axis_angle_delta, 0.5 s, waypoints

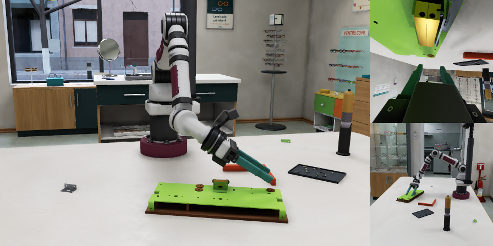R 489 171 71, 27 81 -53, -95 32 0, 46. Camera 1318 -231 385, -95 22 -20, 23 97 1

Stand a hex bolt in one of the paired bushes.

position: -7.9 12.2 2.0; rotation: -0.45 0.02 0.89 34.7; gripper: 7.2
